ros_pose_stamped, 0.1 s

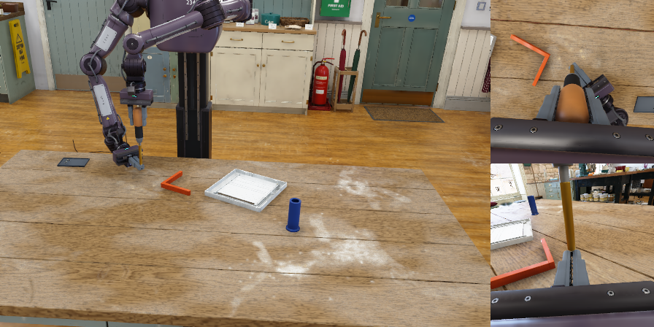R 449 -124 77, 70 70 -15, 71 -71 -1, 2. L 459 -118 264, 0 0 -100, 0 -100 0, 35. Base. Camera 2054 354 862, -91 -4 -42, -6 100 4
right_pose: {position: {x: 0.4489, y: -0.1241, z: 0.0770}, orientation: {x: -0.700, y: -0.287, z: -0.603, w: 0.252}}
right_gripper: {position: 0.0018}
left_pose: {position: {x: 0.4588, y: -0.1176, z: 0.2638}, orientation: {x: 1.000, y: 0.001, z: 0.000, w: 0.001}}
left_gripper: {position: 0.0346}
base: {forward: 0.0000, left: 0.0000, turn_left: 0.000}

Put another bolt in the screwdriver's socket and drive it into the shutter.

right_pose: {position: {x: 0.4491, y: -0.1239, z: 0.0779}, orientation: {x: -0.699, y: -0.287, z: -0.605, w: 0.252}}
right_gripper: {position: 0.0000}
left_pose: {position: {x: 0.4593, y: -0.1168, z: 0.2624}, orientation: {x: 1.000, y: 0.001, z: 0.000, w: 0.002}}
left_gripper: {position: 0.0248}
